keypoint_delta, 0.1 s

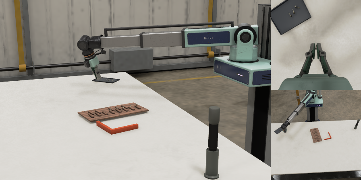R -225 540 2351, 28 92 26, 62 3 -78, 6. Base. Camera 601, 0 26 97, 100 1 0

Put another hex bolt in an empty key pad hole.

R523495441474510481469510492 B500500500
